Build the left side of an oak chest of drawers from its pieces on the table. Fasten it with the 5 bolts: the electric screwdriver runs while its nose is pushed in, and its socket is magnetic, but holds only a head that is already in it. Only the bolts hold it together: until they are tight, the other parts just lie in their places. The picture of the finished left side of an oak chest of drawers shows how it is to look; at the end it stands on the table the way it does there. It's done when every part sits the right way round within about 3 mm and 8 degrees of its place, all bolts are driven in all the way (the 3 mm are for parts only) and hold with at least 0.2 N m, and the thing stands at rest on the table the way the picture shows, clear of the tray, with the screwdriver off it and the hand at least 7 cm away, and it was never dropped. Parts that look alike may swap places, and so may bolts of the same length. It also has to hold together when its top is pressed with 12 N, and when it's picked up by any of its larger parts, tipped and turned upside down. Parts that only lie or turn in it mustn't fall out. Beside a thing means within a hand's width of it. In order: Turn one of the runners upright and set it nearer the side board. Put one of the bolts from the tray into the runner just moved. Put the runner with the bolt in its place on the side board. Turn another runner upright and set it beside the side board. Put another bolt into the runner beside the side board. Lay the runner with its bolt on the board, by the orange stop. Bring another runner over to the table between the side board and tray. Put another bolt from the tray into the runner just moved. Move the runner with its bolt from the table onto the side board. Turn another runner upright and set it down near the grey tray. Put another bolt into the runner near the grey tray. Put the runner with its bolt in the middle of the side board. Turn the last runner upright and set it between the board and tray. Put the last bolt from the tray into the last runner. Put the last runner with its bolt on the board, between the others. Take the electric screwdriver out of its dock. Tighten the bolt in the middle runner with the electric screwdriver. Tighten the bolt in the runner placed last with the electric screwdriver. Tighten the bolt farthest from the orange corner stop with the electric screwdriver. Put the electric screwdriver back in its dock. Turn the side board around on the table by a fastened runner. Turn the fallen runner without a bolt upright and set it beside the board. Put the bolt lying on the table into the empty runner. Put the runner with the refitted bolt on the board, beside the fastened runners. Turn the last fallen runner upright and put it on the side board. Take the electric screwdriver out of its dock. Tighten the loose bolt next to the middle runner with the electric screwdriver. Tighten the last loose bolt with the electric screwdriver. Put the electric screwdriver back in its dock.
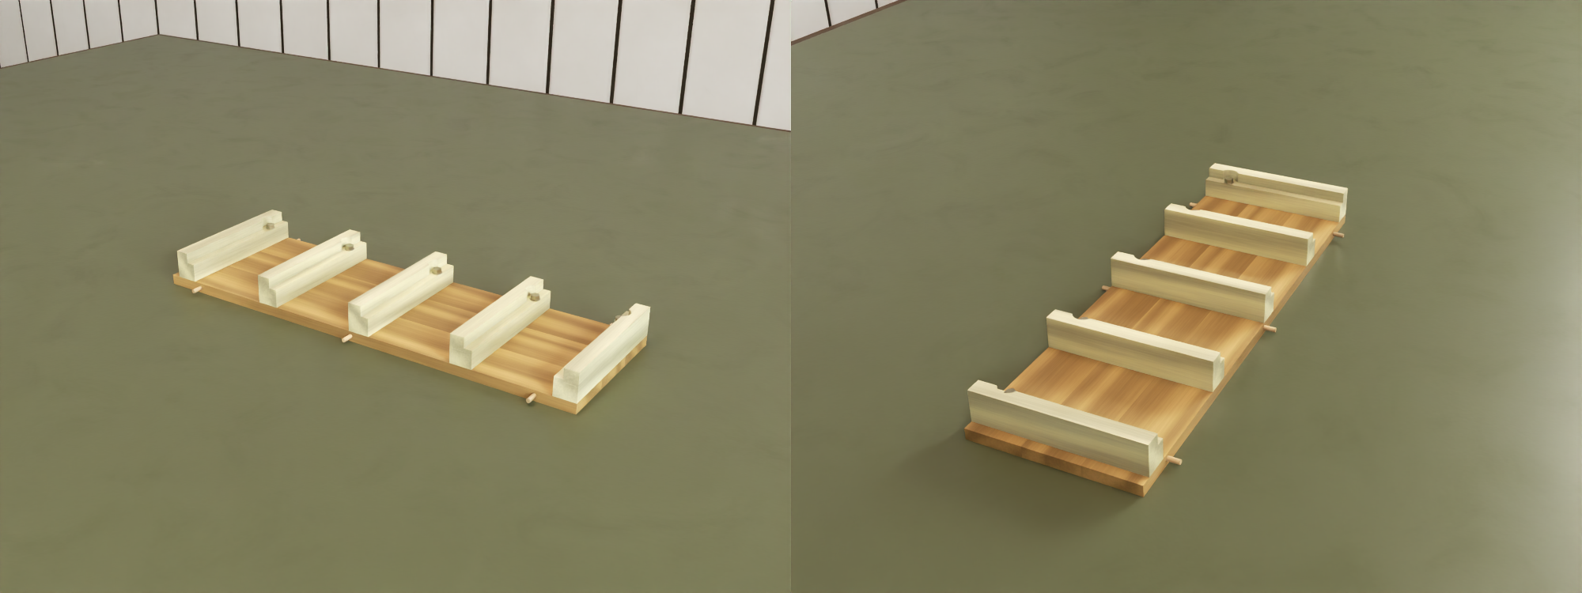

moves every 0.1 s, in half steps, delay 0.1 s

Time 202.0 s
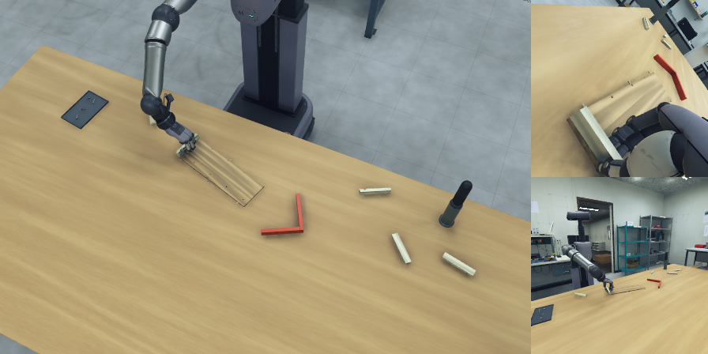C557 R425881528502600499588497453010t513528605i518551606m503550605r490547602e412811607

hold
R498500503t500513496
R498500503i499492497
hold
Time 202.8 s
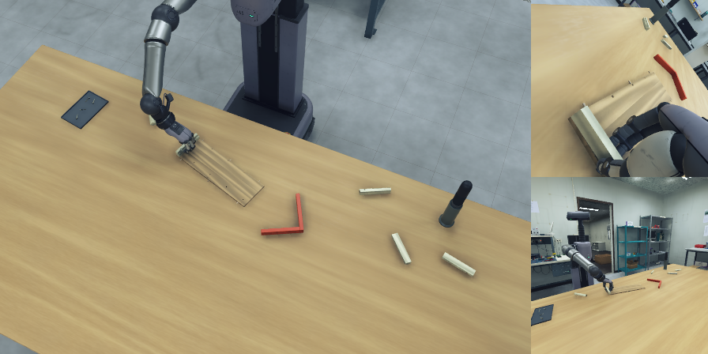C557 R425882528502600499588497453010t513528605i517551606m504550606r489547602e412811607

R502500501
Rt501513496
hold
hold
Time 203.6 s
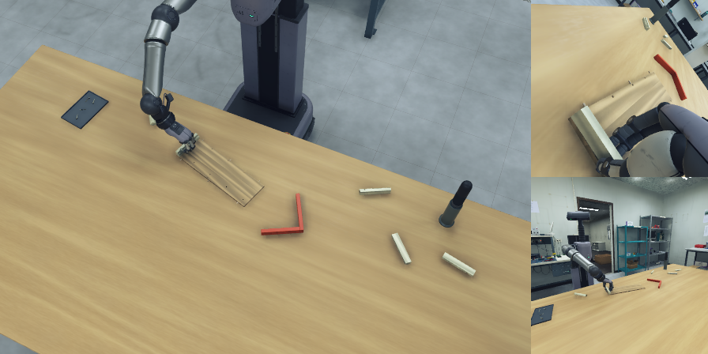C557 R425882528502600499588497453010t513528605i517551606m504550606r489547601e412811607

hold
hold
Rr501499500
hold
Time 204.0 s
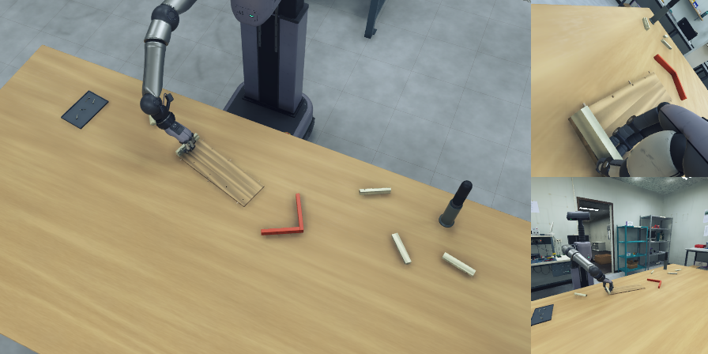C557 R425882528502600499588497453010t513528605i517551606m504550606r489547602e412811607

hold
Rr500498499
R500500503500502500500
R499502504500504500500
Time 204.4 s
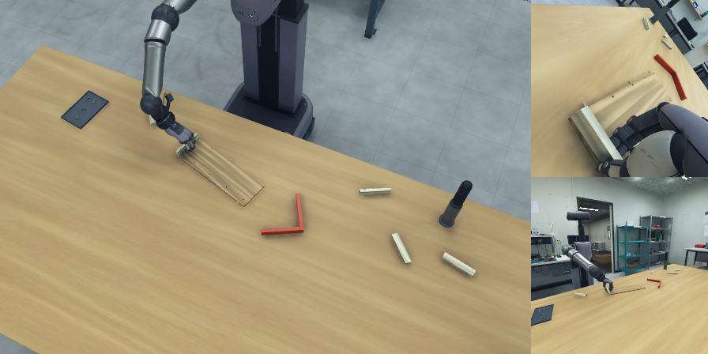C557 R425882528502600499588497453010t513528605i517551606m504550606r490547602e412811607

Rm500497498
R498502503500504500500r500499500
Rm500497499
hold
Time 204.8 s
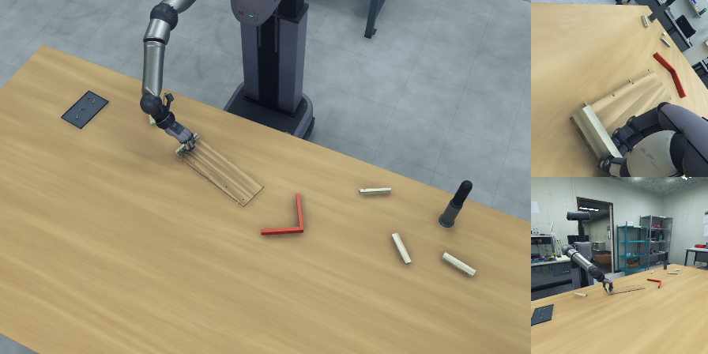C557 R424882529502600499587497451006t513531604i517550605m504549605r490547602e411811607

hold
R502500501t500509497r500498499
R503500500
hold
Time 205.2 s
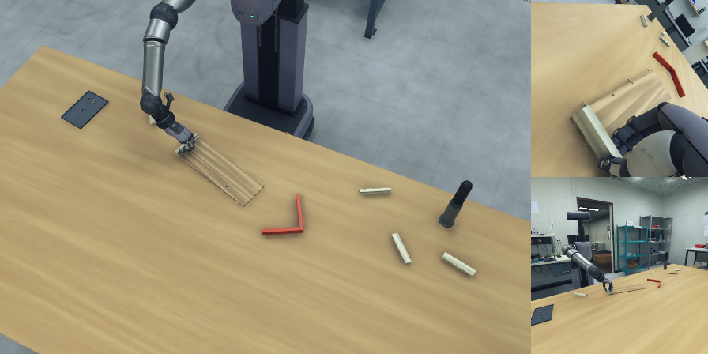C557 R424882529502600499587497451006t513531604i517550605m504549605r490547602e411811607

Rr500499500
Rt501510497
hold
Rr500498499
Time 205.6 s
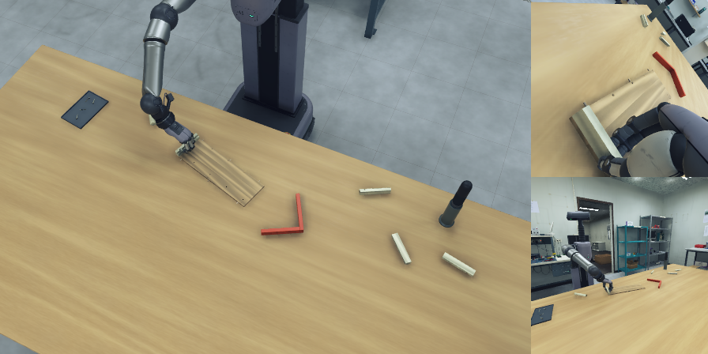C557 R424882529502600499587497451006t513530604i517550605m504549605r489547602e411811607

hold
hold
hold
hold
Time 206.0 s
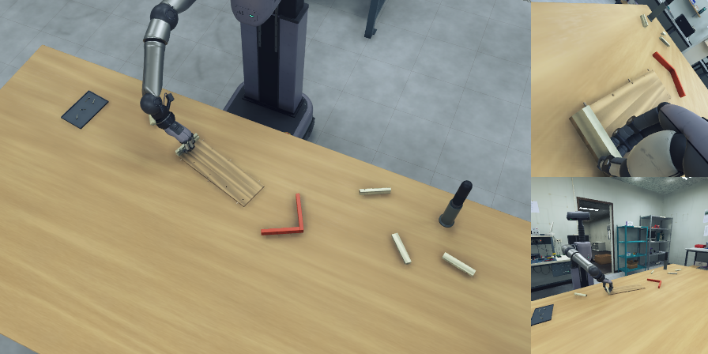C557 R424882529502600499587497451006t513530604i517550605m504549605r489546601e411811607

hold
Rt500510497
hold
hold
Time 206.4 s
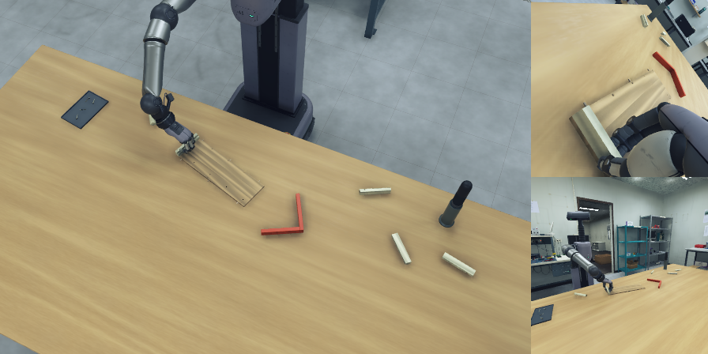C557 R424882529502600499587497451006t513530604i517550605m504548605r489546601e411811607

hold
Rt500509497i500494498
Rt500505498i500497499m500499499r500499500
Rt500499500i500501500m500501500r500501500
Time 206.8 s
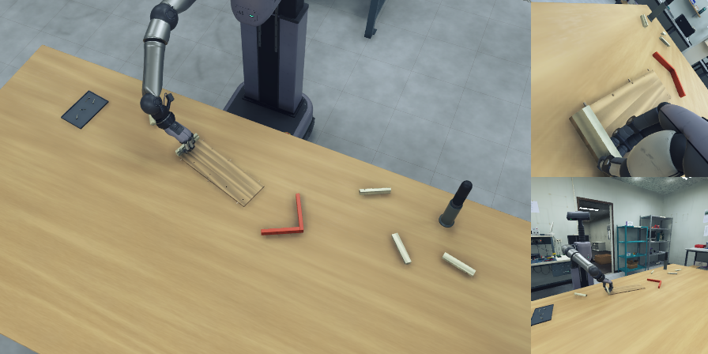C557 R424882529502600499587497451007t513530604i517550605m504549605r489546602e411811607

Rt500498500i500502500m500502500r500502500
Rt500497500i500503500m500503500r500503500
Rt500497500i500504500m500504500r500504500
Rt500491500i500510500m500510500r500509500
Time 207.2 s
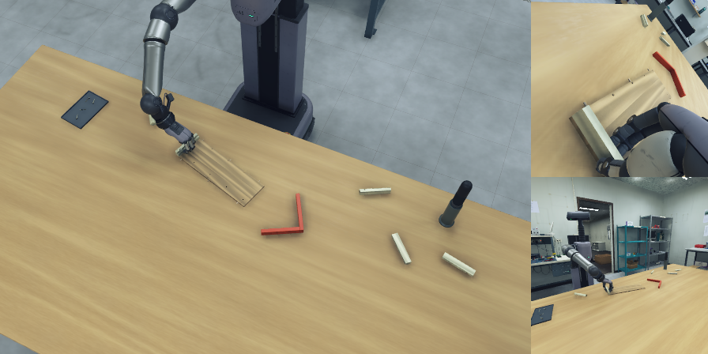C557 R424882529502600499587497451012t513527604i517552605m504551605r489549602e411811607

Ri500512500m500512500r500509500
Ri500512500m500511500r500509501
Ri500508500m500507500
hold
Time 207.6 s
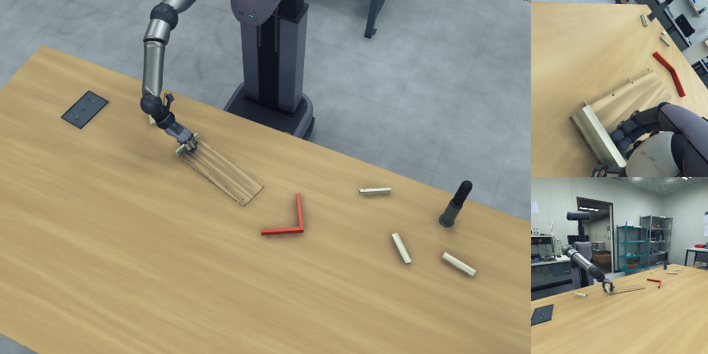C557 R424882529502600499587497451032t513519604i517565605m504563605r489560602e411811607

R502496501i500500501
R502492501i500497501m499500501
R500484500i500496501m499498501
R502474501i500495500m500496500
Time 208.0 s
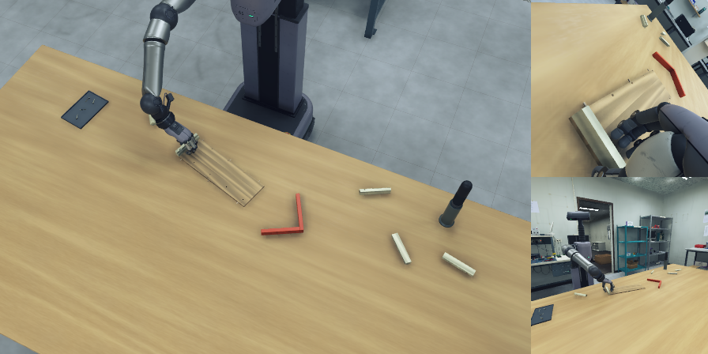C557 R424881529502600499587497451032t513519604i517563606m503564606r489560602e411810607

R502464501
R502458501m500497500
R502464501
hold
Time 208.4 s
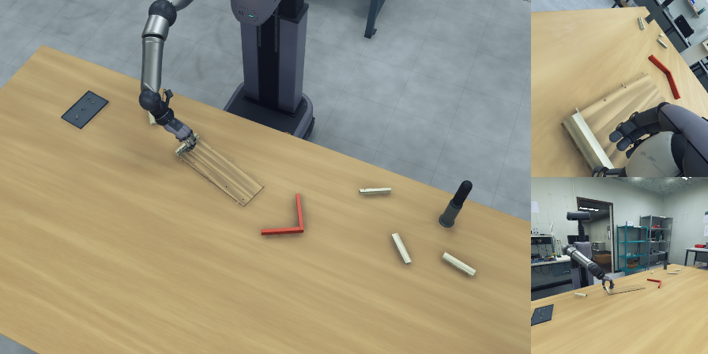C557 R424876529502600499587497451029t513519604i517561606m503560605r489560602e410806608

hold
hold
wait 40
R502496501t500498500i500502500m500503500r500502500
R498488503502504501500t500489500i500510500m500511500r500511500
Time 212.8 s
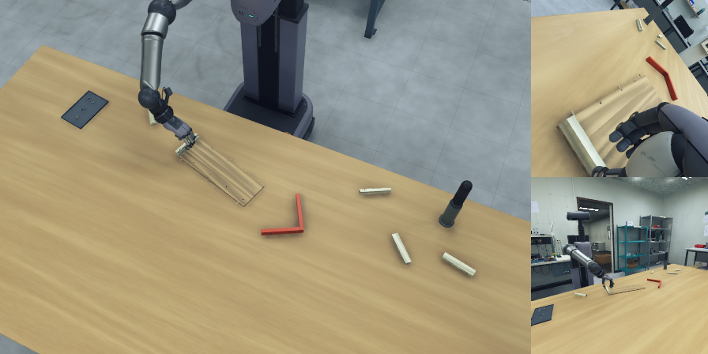C557 R424875529502600499587497451029t513519605i517561606m503560605r489561602e410805608

R493478510503510500500t500481500i500518500m500518500r501515501
R482468521504518498500t500476499i500524499m500522500r501520500
R468464536505524496500t500474495i500526495m500524497r500526496
R452464554506532495500t500477493i500523491m500525492r500524493
